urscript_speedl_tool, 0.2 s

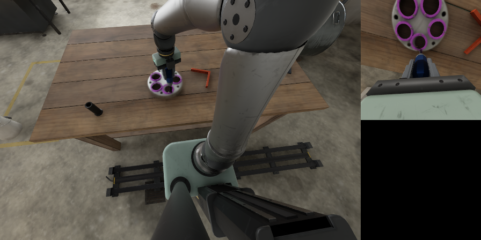R -57 457 446, 0 100 0, 89 0 46, 33. Base. Camera 631, 0 91 40, 100 0 0

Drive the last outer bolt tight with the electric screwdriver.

speedl(in_tool([0.001, 0.000, -0.008, 0.00, 0.00, 0.00]), a=5)
rq_move(201)
set_base([0.000, 0.000, 0.00])
